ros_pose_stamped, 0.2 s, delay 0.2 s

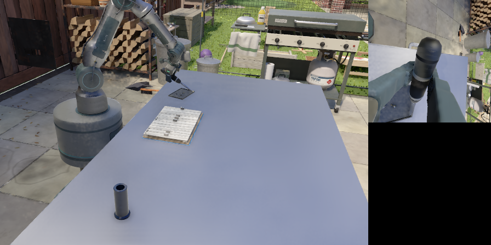R 326 420 82, -26 58 -78, 25 82 52, 26. Base. Camera 831 -1269 668, -21 87 -45, 97 26 4
pose: {position: {x: 0.3256, y: 0.4196, z: 0.0817}, orientation: {x: -0.080, y: -0.939, z: -0.293, w: 0.163}}
gripper: {position: 0.0264}
base: {forward: 0.0000, left: 0.0000, turn_left: 0.000}

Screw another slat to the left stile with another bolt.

pose: {position: {x: 0.3273, y: 0.4201, z: 0.0860}, orientation: {x: -0.097, y: -0.924, z: -0.331, w: 0.164}}
gripper: {position: 0.0000}
